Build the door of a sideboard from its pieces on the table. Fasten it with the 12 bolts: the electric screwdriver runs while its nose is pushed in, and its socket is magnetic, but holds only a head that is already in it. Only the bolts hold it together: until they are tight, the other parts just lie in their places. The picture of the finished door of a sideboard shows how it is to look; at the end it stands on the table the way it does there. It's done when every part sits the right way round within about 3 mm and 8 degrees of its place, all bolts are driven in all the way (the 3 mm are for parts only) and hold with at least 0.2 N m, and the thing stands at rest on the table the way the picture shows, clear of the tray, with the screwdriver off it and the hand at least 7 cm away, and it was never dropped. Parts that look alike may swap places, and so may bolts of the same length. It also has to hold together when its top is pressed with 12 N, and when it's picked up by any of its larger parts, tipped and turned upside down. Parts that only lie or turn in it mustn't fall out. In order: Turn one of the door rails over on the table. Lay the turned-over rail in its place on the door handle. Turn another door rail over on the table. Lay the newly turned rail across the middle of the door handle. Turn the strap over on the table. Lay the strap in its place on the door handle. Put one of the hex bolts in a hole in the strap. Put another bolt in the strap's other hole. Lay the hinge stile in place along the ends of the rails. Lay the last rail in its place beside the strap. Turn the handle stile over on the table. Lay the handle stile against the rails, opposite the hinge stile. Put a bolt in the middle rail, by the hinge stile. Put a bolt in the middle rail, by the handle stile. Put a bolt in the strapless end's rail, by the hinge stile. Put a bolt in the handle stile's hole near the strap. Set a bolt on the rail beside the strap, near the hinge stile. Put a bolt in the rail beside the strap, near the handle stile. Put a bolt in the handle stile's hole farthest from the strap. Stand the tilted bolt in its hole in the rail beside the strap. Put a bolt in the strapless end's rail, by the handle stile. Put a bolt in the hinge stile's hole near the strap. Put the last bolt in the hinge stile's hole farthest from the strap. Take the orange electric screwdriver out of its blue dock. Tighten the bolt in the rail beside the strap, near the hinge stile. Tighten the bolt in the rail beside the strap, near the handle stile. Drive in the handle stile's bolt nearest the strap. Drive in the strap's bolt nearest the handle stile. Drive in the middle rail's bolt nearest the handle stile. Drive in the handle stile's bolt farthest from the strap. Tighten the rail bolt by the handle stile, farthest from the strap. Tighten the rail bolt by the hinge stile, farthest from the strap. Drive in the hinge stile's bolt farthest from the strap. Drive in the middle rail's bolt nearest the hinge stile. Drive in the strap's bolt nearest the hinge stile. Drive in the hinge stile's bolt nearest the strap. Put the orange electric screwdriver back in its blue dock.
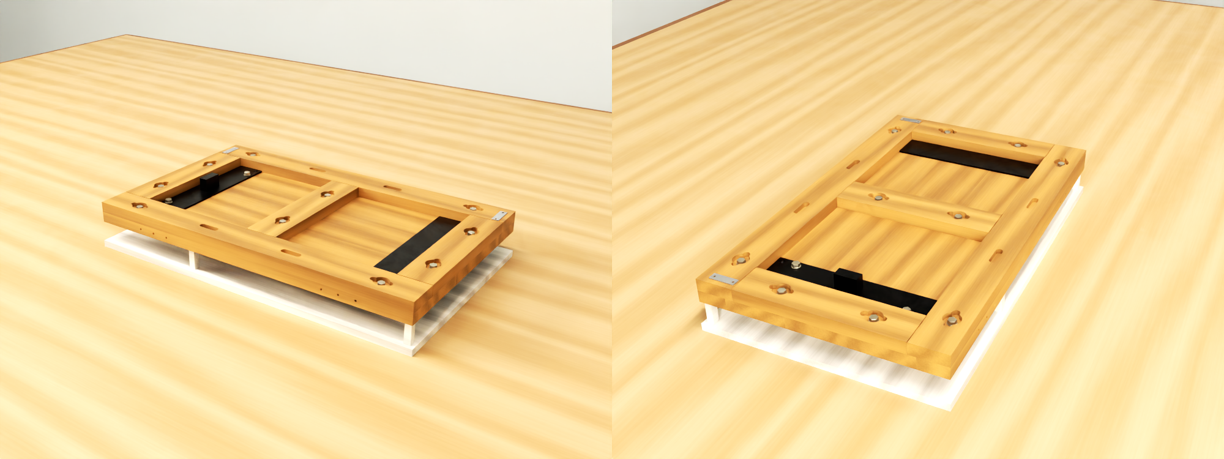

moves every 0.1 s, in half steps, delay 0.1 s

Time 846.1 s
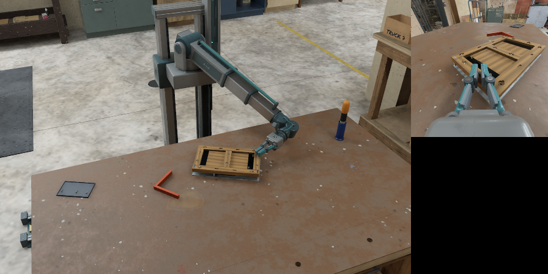C535 R556794635424514436435498576006e581777687

hold
hold
hold
hold
